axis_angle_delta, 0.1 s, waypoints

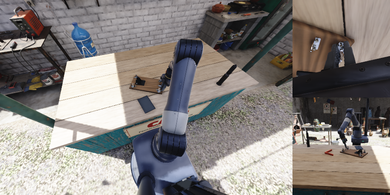R 497 -180 799, -6 30 -95, -98 -19 0, 13. Base. Camera 10 130 1469, 54 -18 -82, -31 -95 0

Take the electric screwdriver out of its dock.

position: 0.0 0.0 0.5; rotation: -0.81 -0.59 0.04 0.6; gripper: 1.3
base: 0.0 0.0 0.0
